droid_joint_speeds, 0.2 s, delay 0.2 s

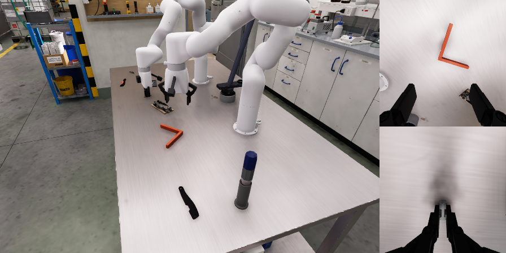R joints 46 18 -28 135 16 30 -2, 482 -200 29, 0 1 -100, -12 99 1, 11. L joints 28 -23 -17 145 -8 57 -104, 399 271 191, 0 0 -100, 87 -50 0, 89. Camera 621 1123 645, -26 -79 -56, -95 31 0

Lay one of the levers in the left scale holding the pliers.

[0.07, -0.25, -0.11, -0.03, -0.25, 0.23, 0.17, 1.00, 0.00, 0.00, 0.00, 0.00, 0.00, 0.00, 0.00, 0.00]
